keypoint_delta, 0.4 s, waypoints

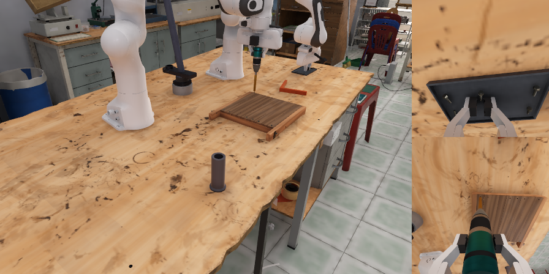R 227 345 1324, 0 100 0, 80 0 -59, 35. L 602 545 1760, -1 100 0, -74 0 -67, 10. Camera 560, 0 50 87, 100 0 0

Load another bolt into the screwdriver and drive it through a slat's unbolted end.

R504500502526501479469501521 L500500500497500497503500503
